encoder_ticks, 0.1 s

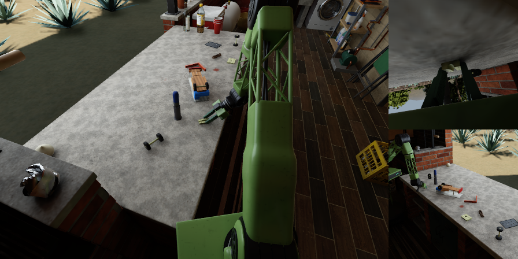R joints 14 51 117 62 57 13, 729 20 10, -8 79 -61, -99 -10 0, 31. Torso joints 580. Base. Head -8 48. Camera 18 184 739, 66 -9 -74, -14 -99 0
2207,2629,3376,2758,2696,2200,31,580,0,0,2048,1958,2594

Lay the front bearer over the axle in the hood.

2207,2627,3377,2758,2697,2202,0,580,0,0,2048,1959,2595
